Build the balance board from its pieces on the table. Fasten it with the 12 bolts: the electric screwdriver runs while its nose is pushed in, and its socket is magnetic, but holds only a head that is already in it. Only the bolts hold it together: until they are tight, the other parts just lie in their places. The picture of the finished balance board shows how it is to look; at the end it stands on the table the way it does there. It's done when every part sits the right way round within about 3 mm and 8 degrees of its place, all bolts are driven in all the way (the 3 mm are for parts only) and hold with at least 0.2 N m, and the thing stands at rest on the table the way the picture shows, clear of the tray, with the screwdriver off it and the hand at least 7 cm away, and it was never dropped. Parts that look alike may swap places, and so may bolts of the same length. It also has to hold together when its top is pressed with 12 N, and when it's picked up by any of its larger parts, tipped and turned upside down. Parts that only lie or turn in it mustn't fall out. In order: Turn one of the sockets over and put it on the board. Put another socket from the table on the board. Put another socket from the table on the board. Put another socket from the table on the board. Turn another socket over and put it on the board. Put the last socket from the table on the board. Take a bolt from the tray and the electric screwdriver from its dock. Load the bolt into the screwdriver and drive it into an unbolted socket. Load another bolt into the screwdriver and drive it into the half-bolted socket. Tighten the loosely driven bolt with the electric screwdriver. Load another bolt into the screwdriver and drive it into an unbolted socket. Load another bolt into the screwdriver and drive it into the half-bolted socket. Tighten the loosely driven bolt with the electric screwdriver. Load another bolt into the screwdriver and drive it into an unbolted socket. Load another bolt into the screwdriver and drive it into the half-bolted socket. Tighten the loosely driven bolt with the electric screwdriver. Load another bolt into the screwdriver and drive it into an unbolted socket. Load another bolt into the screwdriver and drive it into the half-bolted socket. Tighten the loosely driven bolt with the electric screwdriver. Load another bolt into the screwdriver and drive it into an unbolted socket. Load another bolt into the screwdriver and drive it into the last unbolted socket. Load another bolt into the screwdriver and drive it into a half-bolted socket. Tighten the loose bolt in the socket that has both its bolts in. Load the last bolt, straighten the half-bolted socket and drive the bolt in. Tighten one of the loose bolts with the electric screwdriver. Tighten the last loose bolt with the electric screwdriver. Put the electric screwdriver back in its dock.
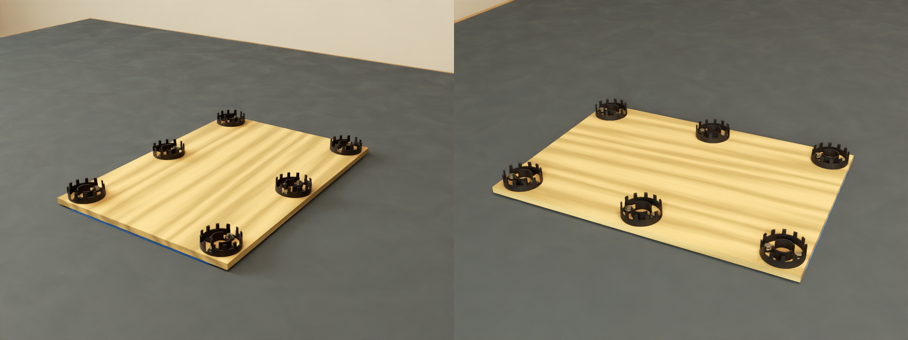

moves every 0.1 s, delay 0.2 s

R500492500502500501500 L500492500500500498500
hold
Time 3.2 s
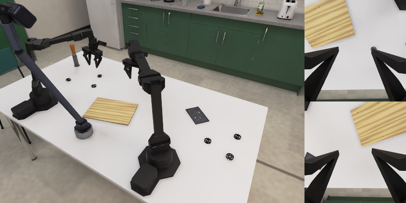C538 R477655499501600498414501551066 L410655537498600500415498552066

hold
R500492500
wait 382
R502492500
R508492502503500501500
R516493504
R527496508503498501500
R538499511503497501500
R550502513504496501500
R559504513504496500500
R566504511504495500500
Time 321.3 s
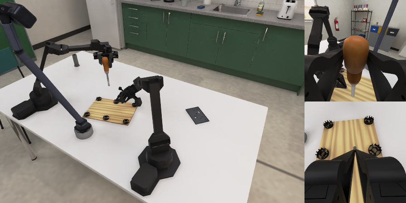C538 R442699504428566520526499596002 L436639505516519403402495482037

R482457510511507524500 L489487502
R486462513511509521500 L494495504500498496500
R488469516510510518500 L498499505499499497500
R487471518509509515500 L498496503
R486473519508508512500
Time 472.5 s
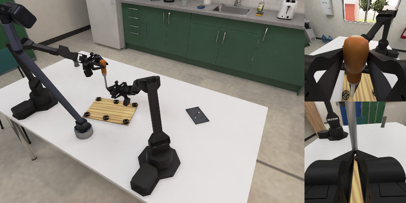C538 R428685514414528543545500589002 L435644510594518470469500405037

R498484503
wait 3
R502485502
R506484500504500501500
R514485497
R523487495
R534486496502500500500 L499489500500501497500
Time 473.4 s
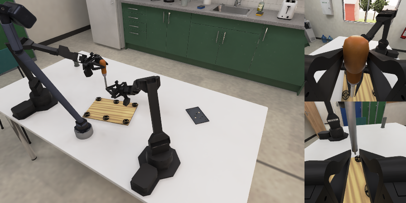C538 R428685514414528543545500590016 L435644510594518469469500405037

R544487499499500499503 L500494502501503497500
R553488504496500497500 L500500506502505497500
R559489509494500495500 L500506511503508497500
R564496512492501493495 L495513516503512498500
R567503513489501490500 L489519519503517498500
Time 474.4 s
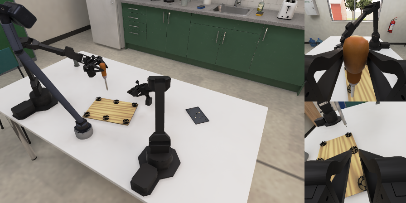C538 R469692516422553535549515586014 L429656518582520446445503417037

R573510506487509485503 L470523506496515501500
R574509502487511485500 L478519500496511500500
R577508499487512484497 L486515495
R580505496488513484500 L492510493498504499500
R581503494488514484500 L496506494
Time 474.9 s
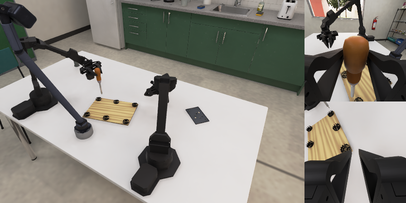C538 R494698516437571530561521576014 L418667521568521430429497430037

R581502492488515484500 L498501496
R580500490488515484500
R579498487489516484500 L500495497
R579496484490516484500
R579494481490517484503
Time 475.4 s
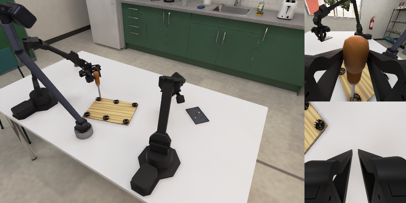C538 R524703512459588524578521559011 L415672520566521428427495432037

R577492479490517484500
R576491477490518484500
R574490476491518484495
R569492475492517484500
R562495476493516485500
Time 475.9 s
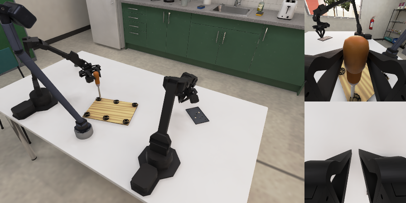C538 R556703502484598514594510534014 L415672520566521428427495432037

R550502478494513488500
R537510481496510491500
R524516486498507493500
R514520490
R507518495
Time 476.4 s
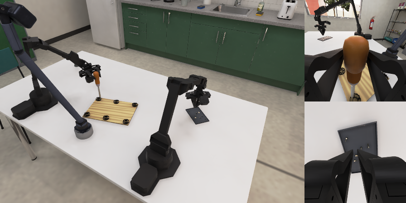C538 R574705493501600505599499517008 L415672520566521428427495432037

R504513498500501499500
hold
hold
R503499500
hold
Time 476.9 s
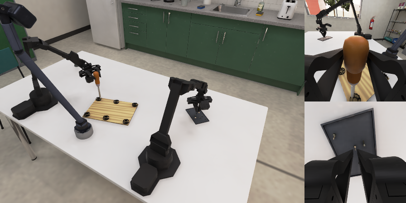C538 R577712491504600503599496514008 L415672520566521428427495432037

hold
hold
hold
hold
hold
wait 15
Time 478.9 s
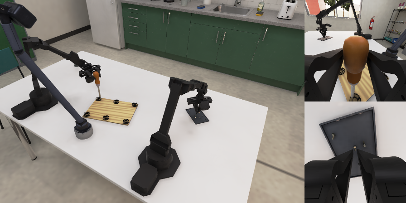C538 R577713491504600503599496514008 L415673520566521428427495432037

hold
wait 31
L500495497
L499498494
R503499500 L498501493
R504503500 L498503493
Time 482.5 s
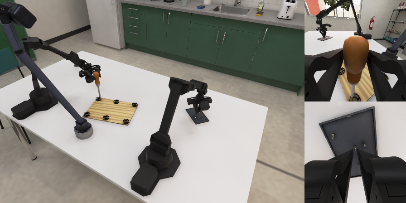C538 R577713490504600503599496514008 L415673520566521428427495432037

R504505500 L499502495
R504504500
R503502499 L501497498
R503500499
R503500499 L501495499
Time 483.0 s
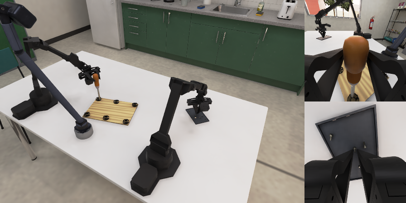C538 R577715490504600503599496514008 L414676518566521427427495432037

L501496499
hold
hold
hold
hold
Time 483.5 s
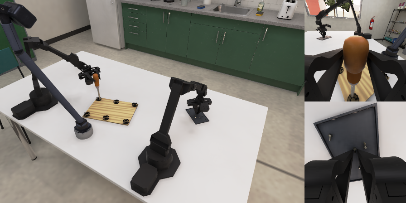C538 R577716490504600503599496514008 L414676518566520427427495432037

hold
hold
hold
hold
hold
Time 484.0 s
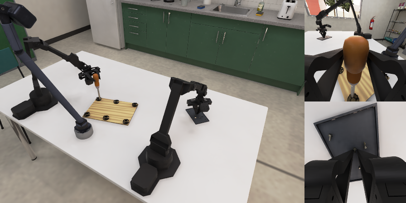C538 R577716490504600503599496514008 L414676518566520428427495432037

hold
hold
hold
hold
hold
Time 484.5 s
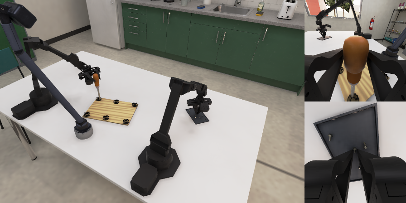C538 R577716490504600503599496514008 L414676518566520428427495432037

hold
hold
hold
hold
hold
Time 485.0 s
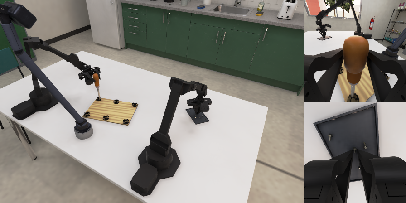C538 R577716490504600503599496514008 L414676518566520428427495432037

hold
hold
hold
hold
hold
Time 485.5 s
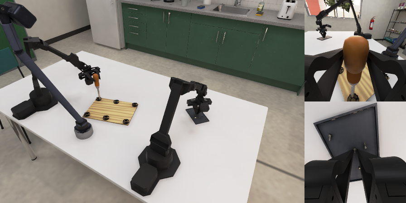C538 R577716490504600503599496514008 L414676518566520428427495432037

hold
hold
hold
R503497499501501499492 L501494499
L504490500
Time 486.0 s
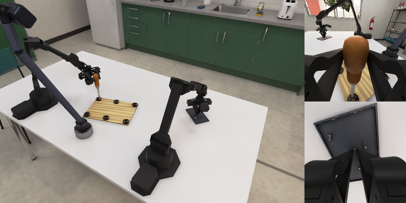C538 R577716490504600503599496514008 L414676518566520428427495432037

L506486501
R501497500 L507486504
L508487505
hold
L506490504
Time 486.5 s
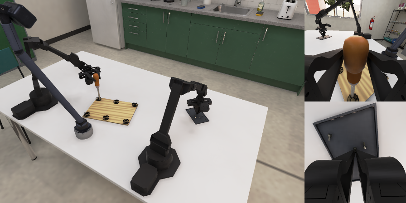C538 R578716490504600503599495514002 L415675519565521427427494432037

L505490504
L505491504
L505491503
L505491503
L505491503
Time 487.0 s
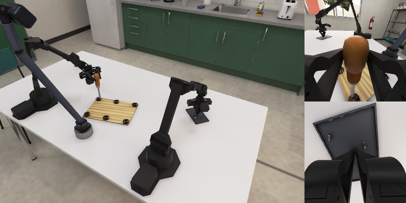C538 R578716490504600503599495514002 L415675519565521427426494433037

hold
L505491503
hold
hold
hold
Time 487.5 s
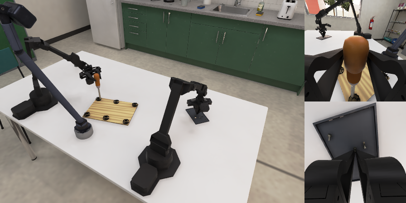C538 R578716490504600503599495514002 L416675519565521427426494433037

hold
hold
hold
hold
hold
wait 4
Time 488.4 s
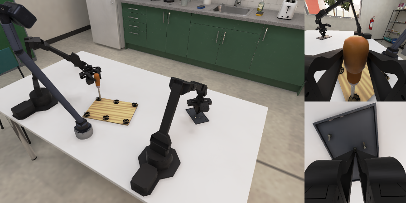C538 R578716490504600503599495514002 L416675519565521427426494433037

hold
hold
hold
hold
hold
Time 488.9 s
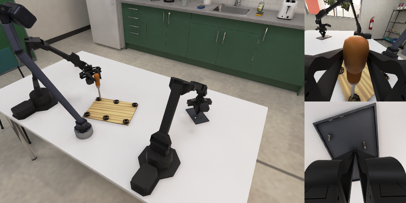C538 R578716490504600503599495514002 L416675519565521427426494433037

hold
hold
hold
hold
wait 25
L505487503
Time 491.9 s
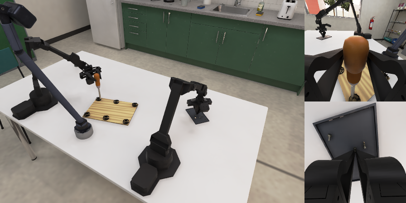C538 R578716490504600503599495514002 L416675519565521427426494433037

L505482503
L503482502
L499484500
L497486499
hold
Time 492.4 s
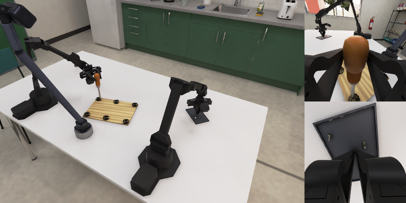C538 R578716490504600503599495514002 L416675519565521427426493433037

L498490499
L499492499
L499493499
L500494499
L500494500
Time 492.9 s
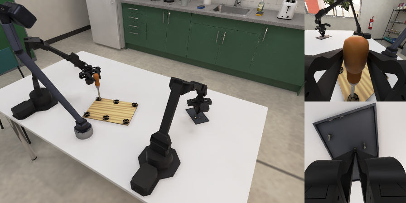C538 R578716490504600503599495514002 L415675519565521427426494433037

L500495499
L500496499
L500497500
hold
hold
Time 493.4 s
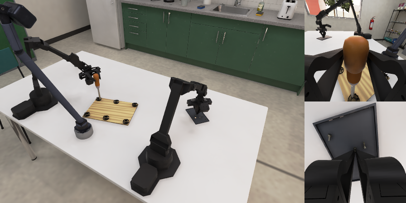C538 R578716490504600503599495514002 L415676518566520427427495432037

hold
L500496500
hold
hold
hold
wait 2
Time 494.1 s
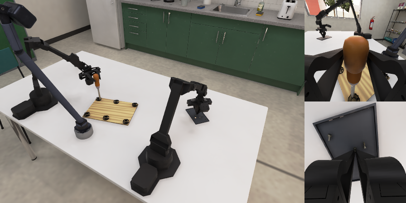C538 R578716490504600503599495514002 L415676518566520427427495432037

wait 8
L501495502
L502494504
L503493505
L503493506
L504493506
L504493506
L504493506
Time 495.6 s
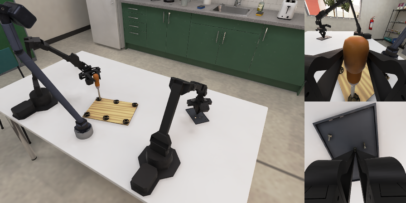C538 R578716490504600503599495514002 L414676519565520427426495433037

L505492506
hold
hold
hold
hold
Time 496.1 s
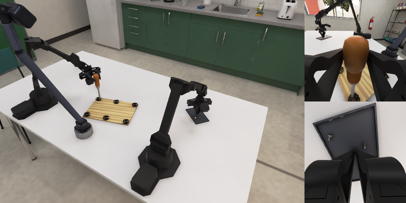C538 R578716490504600503599495514002 L415676519565520427426494433037

hold
hold
hold
hold
hold
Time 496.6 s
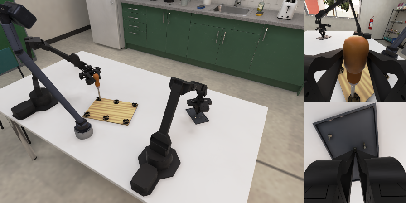C538 R578716490504600503599495514002 L415676519565520427426494433037

hold
hold
hold
hold
hold
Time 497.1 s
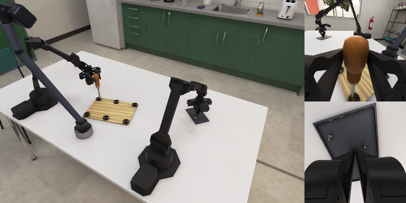C538 R578716490504600503599495514002 L415676519565520427426494433037

hold
hold
L504492505
L505493506
L505494507
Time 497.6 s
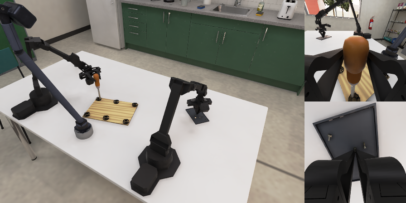C538 R578716490504600503599495514002 L415676519565520427426494433037

hold
L505493506
hold
L505493504
L505493504
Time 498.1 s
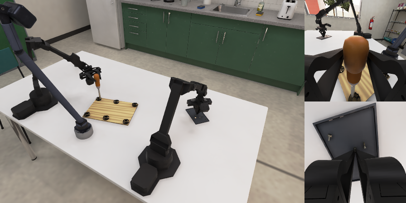C538 R578716490504600503599495514002 L415677520565520427426494433037

hold
hold
hold
hold
hold
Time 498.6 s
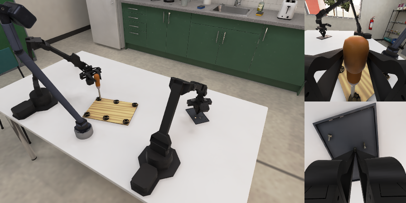C538 R578716490504600503599495514002 L415677520565520427426494433037

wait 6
R501497500500501500500
hold
hold
hold
R502497500
hold
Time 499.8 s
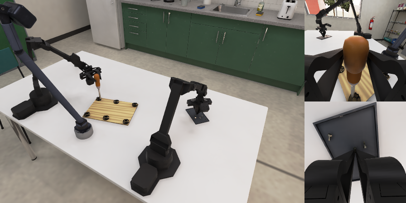C538 R577716490504600503599496514002 L415677520565520427426494433037

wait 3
R502496501 L504494504
R504487503502501498500 L503496503501499498500
R506476507504500497500 L501499502
R504468509505499497500 L500502502501499500500
R501460513506498497500 L498506501
R495456518507496497500 L497508501501500501500
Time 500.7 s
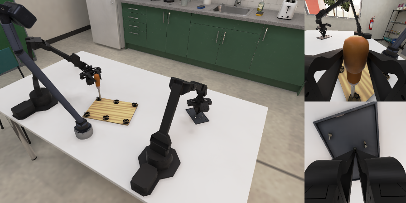C538 R577715490504600502599496513002 L415677520565520427426493433037

R487457524507494498500 L497510501
R474462533508490499500 L497510501501500502500
R463468540509487499500
R453479545510485500500
R445488548509483502500
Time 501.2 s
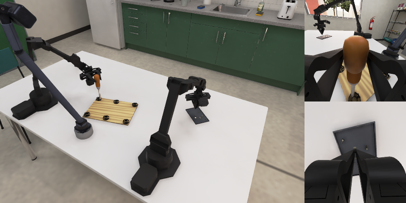C538 R573706495503600506598496519002 L415678520565520427426494433037

R440491549510483502500
R436493548510483503500
R432494544509483503500
R430492541509483504500
R429490537509483504500
